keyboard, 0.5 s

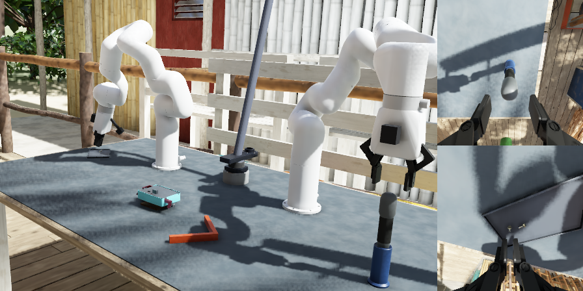R -550 464 2029, -25 97 6, -22 0 -98, 9. L 385 265 909, 0 100 0, 75 0 -66, 60. Camera 518, 1 22 97, 100 -4 0

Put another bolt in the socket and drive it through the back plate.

L> a2 f49 w1
